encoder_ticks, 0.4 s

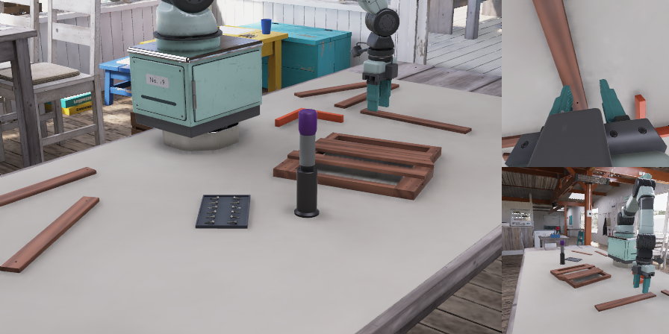R joints -67 61 -7 91 12 29 52, 242 433 37, 0 0 -100, 1 -100 0, 46. Camera 1287 -1265 583, -62 70 -34, 75 66 -1
1284,2738,1970,3088,2185,2375,2645,46

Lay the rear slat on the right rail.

1276,2786,1970,3016,2190,2392,2661,46
